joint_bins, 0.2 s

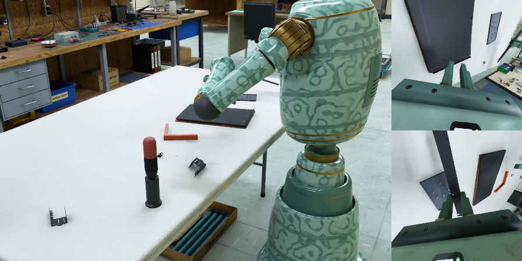R joints 59 76 -66 91 140 -79 4, 450 -378 117, 6 59 -81, -35 77 54, 19. L joints 52 30 -67 120 81 -78 94, 378 -24 111, 5 -62 -78, -8 -78 62, 16. Torso joints 298. Base. Camera -332 1442 648, 48 -79 -38, -86 -52 -2

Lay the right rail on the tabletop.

120 126 135 143 134 144 104 37 115 141 143 130 136 151 138 30 128 128 128 128
